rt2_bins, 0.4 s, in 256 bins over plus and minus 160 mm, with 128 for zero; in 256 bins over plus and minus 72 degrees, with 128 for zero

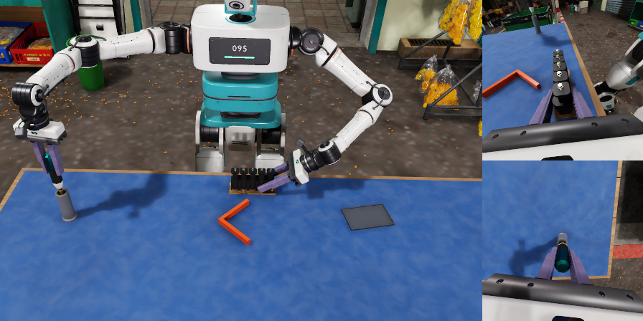R 536 -537 205, 0 0 -100, -18 -98 0, 30. L 374 90 28, 2 -84 -55, -100 -2 0, 41. Base. Camera 1529 54 1082, -77 -2 -64, -4 100 1

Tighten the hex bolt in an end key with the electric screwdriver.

0 128 130 186 128 128 128 254 128 128 128 128 128 128 254 128 128 128
